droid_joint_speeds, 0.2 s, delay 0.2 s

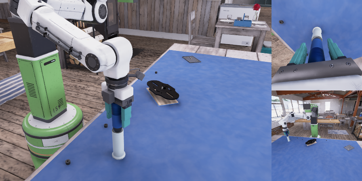R joints 92 102 -112 90 -77 68 -79, 660 -374 158, -1 0 -100, 95 -30 -1, 62. Torso joints 393. Base. Camera 951 -876 557, -37 81 -46, 91 41 0

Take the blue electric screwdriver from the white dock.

[0.00, 0.01, 0.00, 0.00, 0.01, 0.00, 0.00, 0.77, 0.000, 0.000, 0.000, 0.00]
